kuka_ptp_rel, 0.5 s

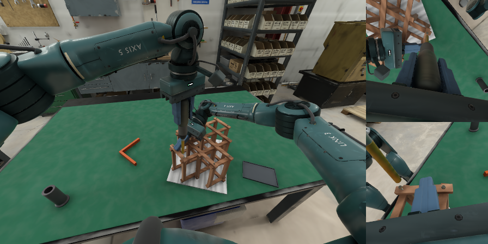R joints 82 28 -104 62 -25 82 -108, 467 -67 186, -51 72 -46, 81 58 1, 0. L joints 105 -1 -81 75 -78 102 -71, 425 -81 362, 1 0 -100, -50 87 0, 34. Torso joints 410. Base. Head -12 38. Camera 113 -17 591, 77 -16 -61, -20 -98 0

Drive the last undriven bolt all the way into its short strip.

R: PTP_REL {A1 -0.14, A2 -0.14, A3 0.02, A4 -0.33, A5 -0.03, A6 0.12, A7 -0.14}
L: PTP_REL {A1 -0.06, A2 -0.02, A3 -0.05, A4 -0.12, A5 -0.06, A6 -0.04, A7 -0.12}
L: GRIP(0.0)
